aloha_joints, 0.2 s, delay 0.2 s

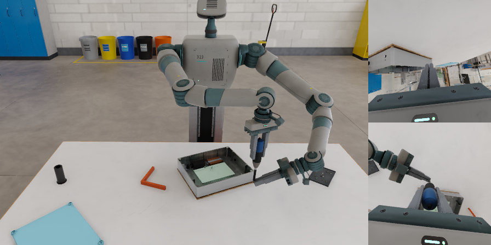R joints 81 -10 -78 62 -105 97 47, 629 176 242, 0 0 -100, 39 -92 0, 37. L joints 55 46 -80 72 142 -57 81, 629 190 94, 0 -89 -46, 100 0 0, 2. Torso joints 773. Base. Camera 1604 -110 896, -89 -2 -46, -2 100 -1
[0.966, 0.811, -1.395, 1.256, 2.479, -0.998, 1.408, 0.01, 1.409, -0.181, -1.362, 1.082, -1.825, 1.700, 0.826, 0.29, 0.773, 0.000, 0.000, 0.000]

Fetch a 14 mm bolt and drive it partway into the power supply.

[0.965, 0.810, -1.395, 1.255, 2.479, -0.998, 1.408, 0.06, 1.410, -0.179, -1.363, 1.087, -1.827, 1.699, 0.829, 0.00, 0.773, 0.000, 0.000, 0.000]
